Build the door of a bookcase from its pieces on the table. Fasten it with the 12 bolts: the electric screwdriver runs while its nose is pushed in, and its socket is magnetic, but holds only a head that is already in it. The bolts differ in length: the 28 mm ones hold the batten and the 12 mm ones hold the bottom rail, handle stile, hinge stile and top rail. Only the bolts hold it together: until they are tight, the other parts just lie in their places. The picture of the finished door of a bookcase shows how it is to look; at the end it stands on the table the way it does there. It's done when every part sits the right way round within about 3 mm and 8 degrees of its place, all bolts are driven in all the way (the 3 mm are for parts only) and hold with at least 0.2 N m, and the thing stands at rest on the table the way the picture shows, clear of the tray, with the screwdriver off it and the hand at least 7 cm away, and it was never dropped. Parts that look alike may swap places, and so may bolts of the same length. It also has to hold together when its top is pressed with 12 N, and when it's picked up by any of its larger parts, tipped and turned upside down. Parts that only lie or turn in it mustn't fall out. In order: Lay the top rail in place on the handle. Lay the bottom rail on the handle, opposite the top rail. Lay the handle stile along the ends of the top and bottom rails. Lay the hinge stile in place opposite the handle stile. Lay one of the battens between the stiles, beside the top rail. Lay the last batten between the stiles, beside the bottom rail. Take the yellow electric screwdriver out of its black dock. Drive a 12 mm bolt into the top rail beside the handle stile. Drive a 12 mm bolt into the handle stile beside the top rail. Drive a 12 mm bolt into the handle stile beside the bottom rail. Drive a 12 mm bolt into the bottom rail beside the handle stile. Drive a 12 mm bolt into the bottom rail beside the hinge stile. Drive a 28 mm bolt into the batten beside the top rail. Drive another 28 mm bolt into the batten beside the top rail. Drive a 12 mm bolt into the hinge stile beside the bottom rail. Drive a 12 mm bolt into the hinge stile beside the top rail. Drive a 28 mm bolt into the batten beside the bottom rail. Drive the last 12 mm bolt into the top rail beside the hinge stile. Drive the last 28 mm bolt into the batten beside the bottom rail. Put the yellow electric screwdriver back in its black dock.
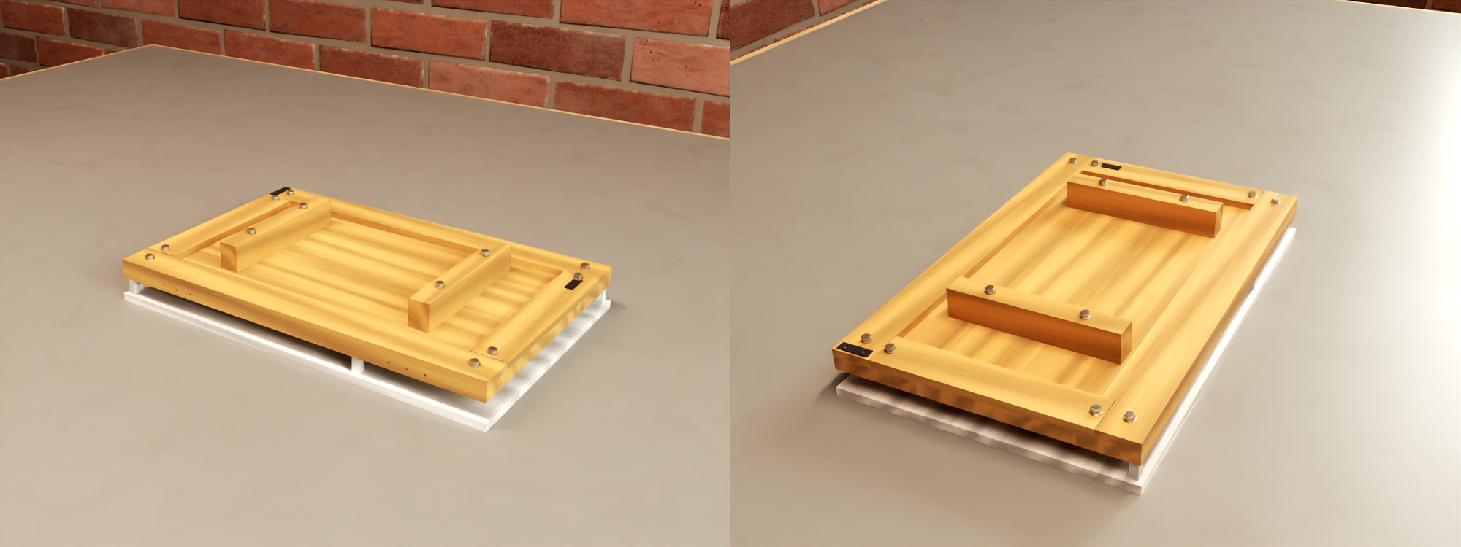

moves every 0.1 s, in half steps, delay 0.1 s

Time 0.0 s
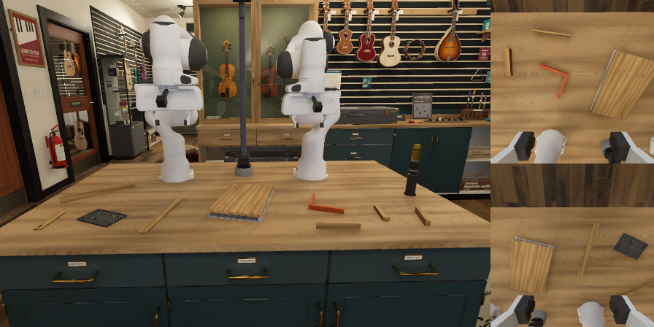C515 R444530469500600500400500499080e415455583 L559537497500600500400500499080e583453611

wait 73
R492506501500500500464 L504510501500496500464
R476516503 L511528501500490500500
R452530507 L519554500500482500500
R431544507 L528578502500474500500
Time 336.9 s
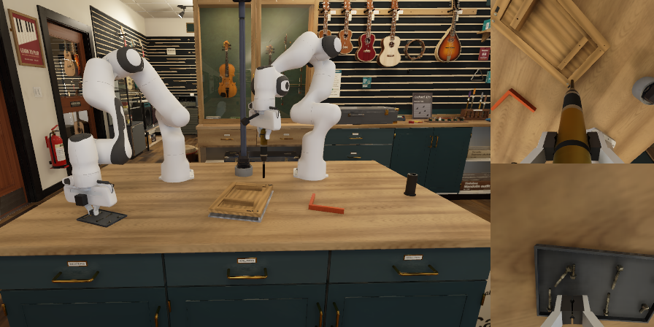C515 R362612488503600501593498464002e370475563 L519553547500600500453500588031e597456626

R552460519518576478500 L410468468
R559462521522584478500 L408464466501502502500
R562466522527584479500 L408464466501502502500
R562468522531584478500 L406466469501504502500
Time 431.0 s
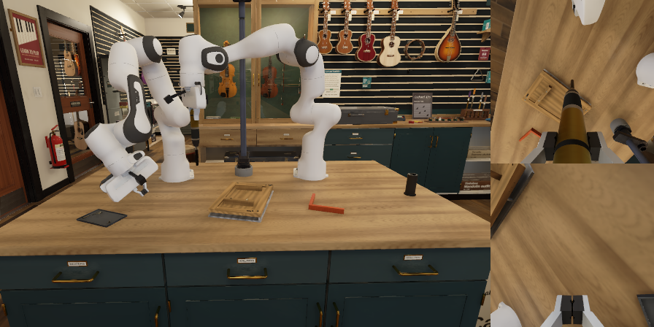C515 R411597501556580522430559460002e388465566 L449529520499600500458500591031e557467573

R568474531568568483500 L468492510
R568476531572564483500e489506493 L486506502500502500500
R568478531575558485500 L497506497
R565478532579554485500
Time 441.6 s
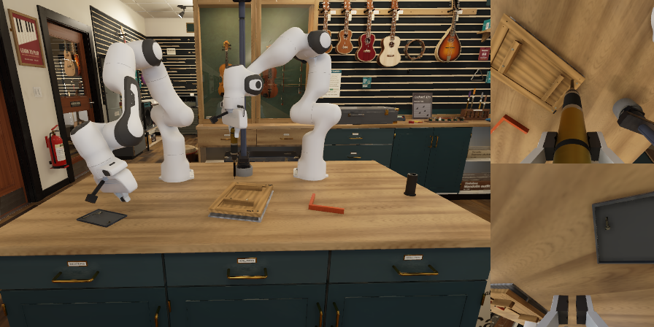C515 R387601478520597509414513549008e390470557 L491556553499600499459500591031e582453611

R447528458482480535500 L497512511
R463534470487484525500
R480534483492490515500
R494526495
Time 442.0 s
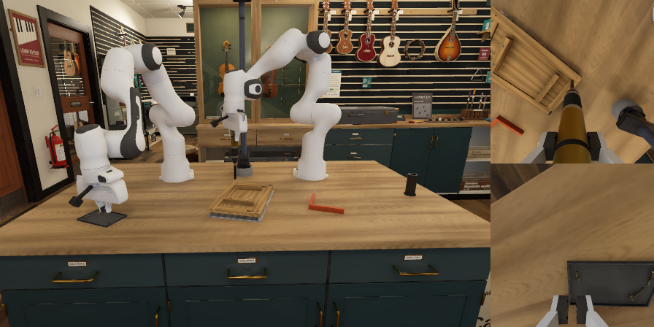C515 R379607471502600501408501538008e391474551 L490558555499600500459500591031e581454611

R500514500
R500506500
hold
hold
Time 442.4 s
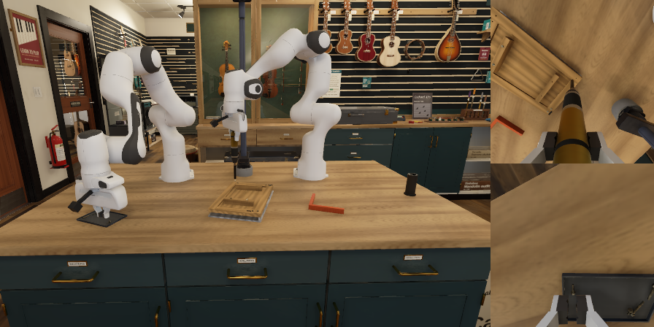C515 R378609471500600500407500538008e390475550 L490558555499600500459500591031e581454611

hold
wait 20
R501502502500506500503 L497500505
R502506506500518500500 L492506513
R503508510501526502500 L491510518
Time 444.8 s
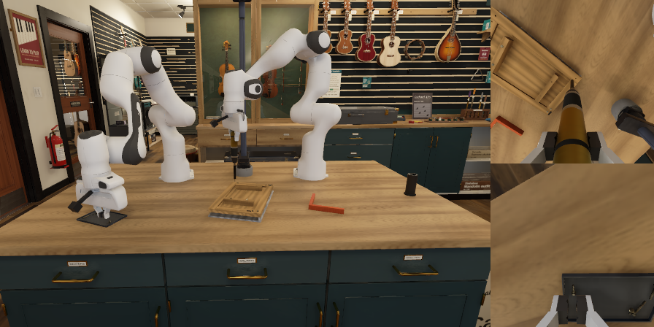C515 R378610472500600500411500546011e391475550 L489559556499600500459500591031e581454611

R502510512501530502500 L493510513
R502508512500532500500 L495508506
R502510512500532500500 L498506501
R503510510500530500500 L500504500
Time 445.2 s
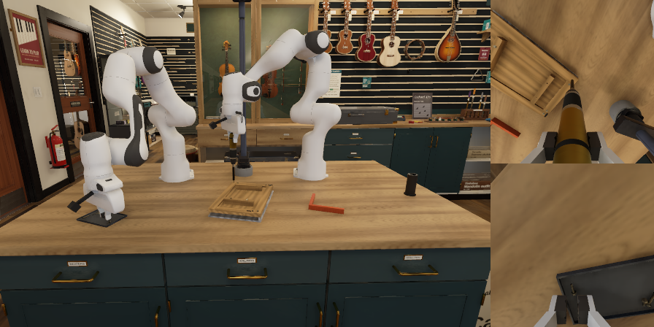C515 R379612474500600500423500563011e393475549 L488560558499600500459500591031e580454610

R503514510500528500500 L502504499
R501516508500522500500 L500504500
R502518506500512500500
R501514502
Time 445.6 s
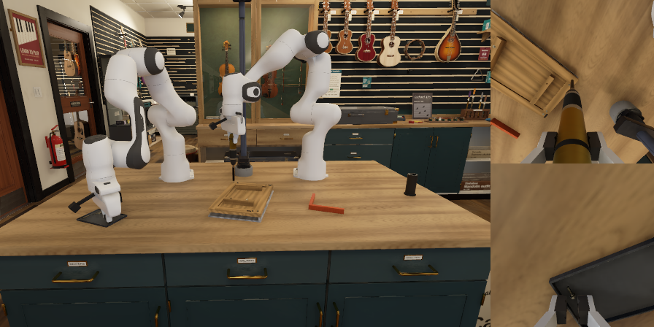C515 R379615475500600500434500575011e394477547 L488561558499600500459500591031e580454609

hold
R498500501
R494500506
R490500509
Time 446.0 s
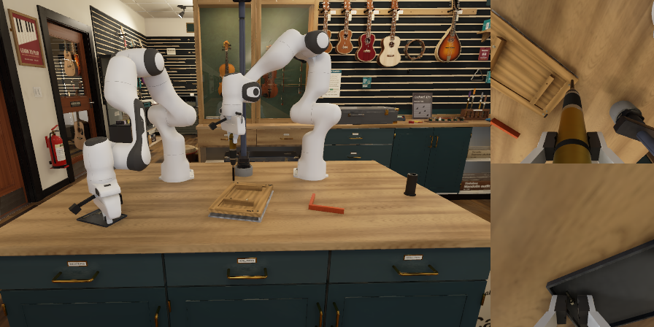C515 R379616476500600500434500575011e394477547 L488561558499600500459500591031e580454609

R490500509
R492498509
R490498509
R490500509
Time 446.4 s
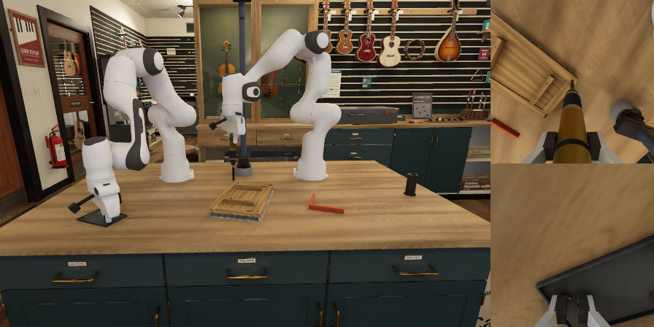C515 R377616478500600500434500575011e393476548 L488561558499600500459500591031e580454609

R491502511
R492500509
hold
R500496500
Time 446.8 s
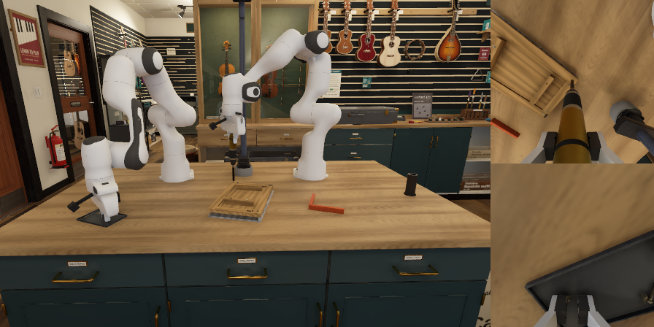C515 R375616480500600500434500575011e392476549 L488561558499600500459500591031e580454609

R502490499
R503484495500492500500
R507484489500478500500
R510486484500466500500
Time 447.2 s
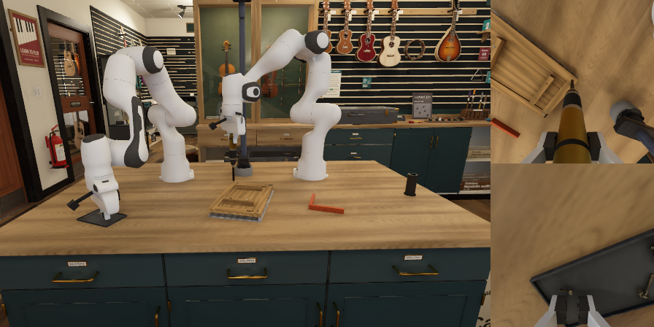C515 R376613479500600500428500570011e393475550 L488561558499600500459500591031e580454609

R511486482500462500500
R511488482500462500500
R511488482500462500500
R510490486500468500500
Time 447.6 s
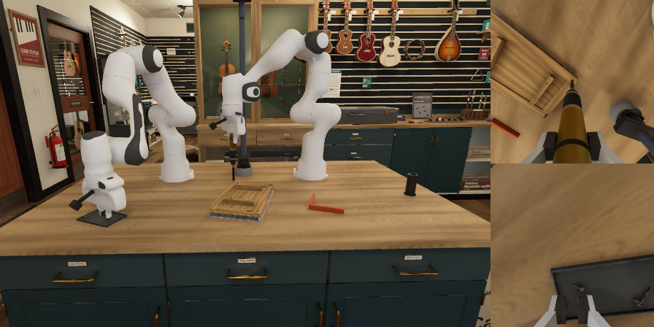C515 R379610475500600500411500546011e392474551 L488561558499600500459500591031e580454609

R502494493500484500500
hold
hold
hold
Re531498492
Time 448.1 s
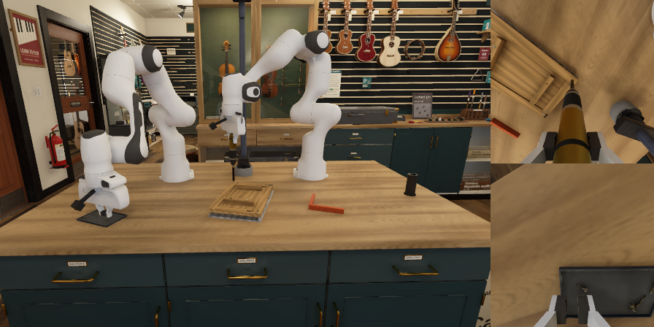C515 R379610474500600500408500540011e392474551 L488561558499600500459500591031e580454609

hold
hold
R498500501
L502500499
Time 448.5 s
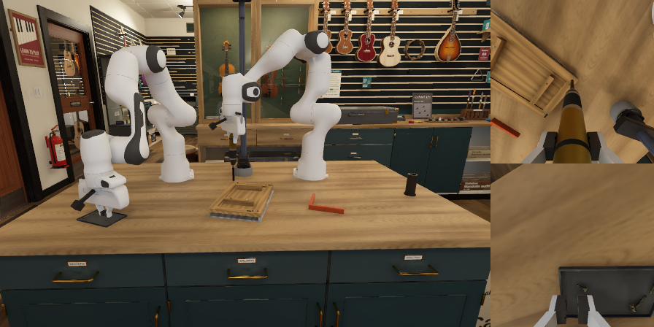C515 R379610474500600500408500540011e395474550 L488561558499600500459500591031e580454609

L502496499
L501494502
hold
L500498500
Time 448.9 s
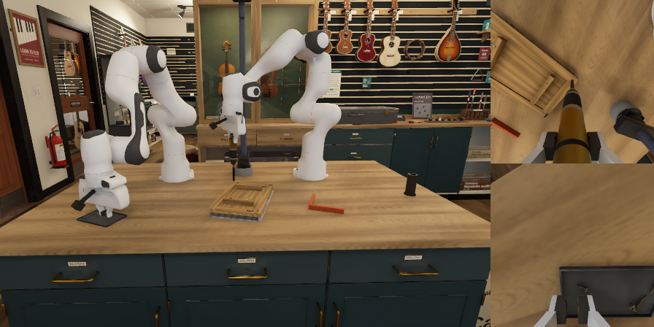C515 R379610474500600500408500540011e395474550 L489560558499600500459500591031e580454610

hold
L500502500
L500504500
L500504500
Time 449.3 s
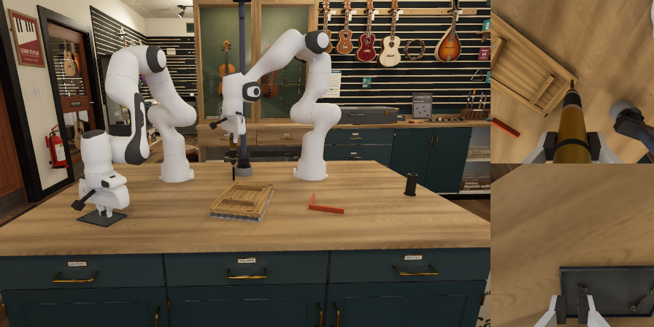C515 R379610474500600500408500540011e395474550 L488561558499600500459500591031e580454609

hold
hold
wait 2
L500500500
L500504500
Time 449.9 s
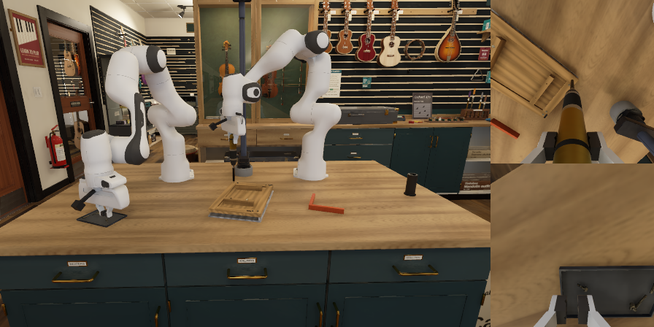C515 R379610474500600500408500540011e395474550 L488562558499600500459500591031e580454609

L500510500
L500512500
L500512500
L500512500
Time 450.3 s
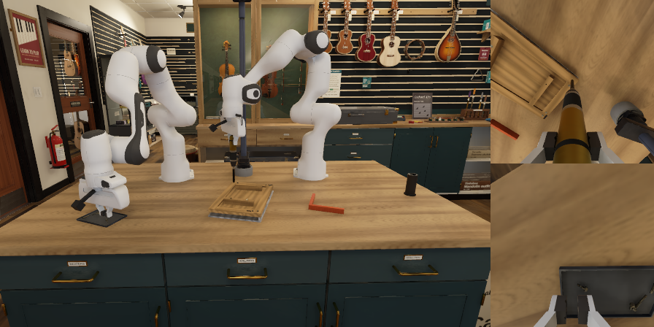C515 R379610474500600500408500540011e395474550 L488563558500600500459500591031e579454608

hold
hold
L503508501
L503510501
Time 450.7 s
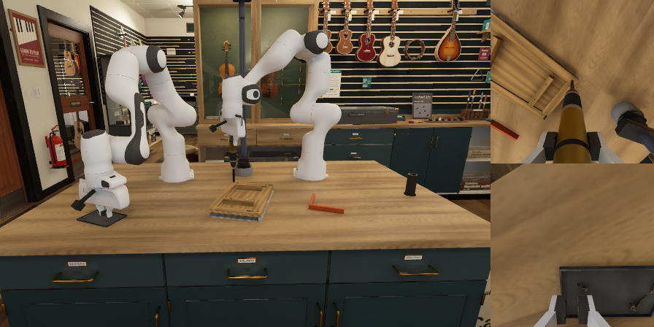C515 R379610474500600500408500540011e395474550 L488563558500600500459500591031e579454608

hold
hold
hold
hold
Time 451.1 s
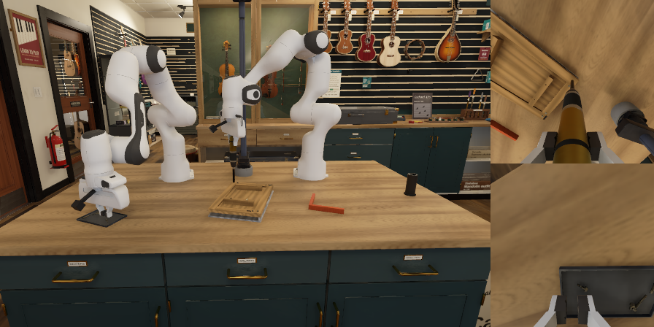C515 R379610474500600500408500540011e395474550 L488564558500600500459500591031e579454608

L503510501
hold
hold
hold
